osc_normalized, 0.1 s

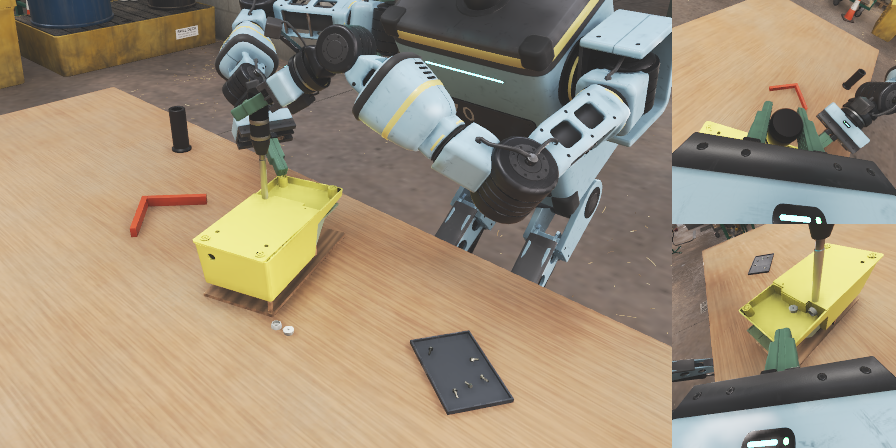R 454 -191 127, 29 83 -48, 95 -32 2, 0. L 544 -164 274, 35 -76 -55, -91 -42 0, 33. Base. Camera 1160 668 656, -61 -61 -51, -71 70 0

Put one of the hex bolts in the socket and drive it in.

[0.000, 0.000, 0.000, 0.000, 0.000, 0.000, 1.00, 0.000, 0.000, 0.000, 0.000, 0.000, 0.000, 0.99, 0.000, 0.000, 0.000]
